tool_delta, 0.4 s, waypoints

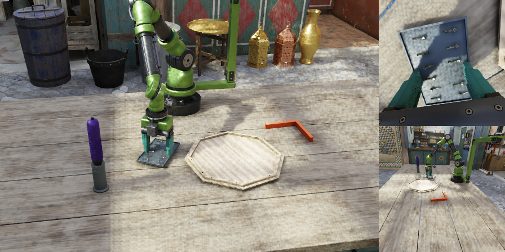R -100 744 1134, 1 100 0, 94 0 -34, 72. Camera 1527, 0 50 87, 100 -1 0

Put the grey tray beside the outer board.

R501499507500500500511
